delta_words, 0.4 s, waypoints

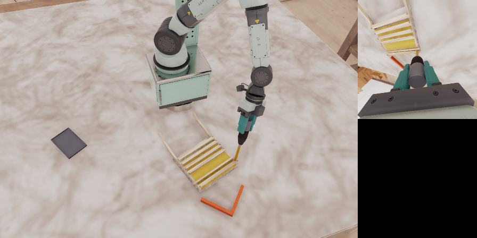R 258 823 609, -13 92 -36, 81 31 49, 36. Camera 1010, 0 78 62, 100 0 0

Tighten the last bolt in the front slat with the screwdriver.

R right 6 up 24 away 11 tipaway 0 close 35
